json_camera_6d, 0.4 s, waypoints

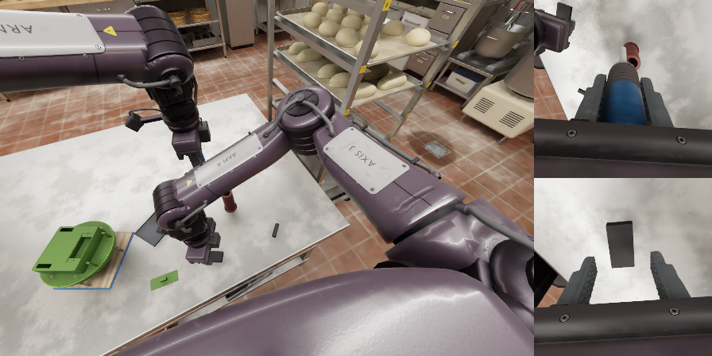R -172 221 601, 0 60 80, 3 -80 60, 56. L -173 -39 509, -1 61 80, -20 -78 59, 34. Base. Head -18 53. Camera 677, 0 -60 -80
{"right": {"position": [-0.172, 0.221, 0.601], "rotation": [-1.000, -0.022, 0.022, 0.031, -0.799, 0.600], "gripper": 0.056}, "left": {"position": [-0.173, -0.039, 0.509], "rotation": [-0.979, 0.155, -0.132, -0.203, -0.781, 0.591], "gripper": 0.034}, "base": [0.000, 0.000, 0.000], "head": [-0.317, 0.924]}

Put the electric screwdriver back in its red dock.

{"right": {"position": [-0.173, 0.222, 0.601], "rotation": [-1.000, -0.022, 0.019, 0.029, -0.798, 0.601], "gripper": 0.056}, "left": {"position": [-0.139, -0.047, 0.547], "rotation": [-0.979, 0.154, -0.130, -0.202, -0.783, 0.589], "gripper": 0.000}, "base": [0.000, 0.000, 0.000], "head": [-0.317, 0.924]}
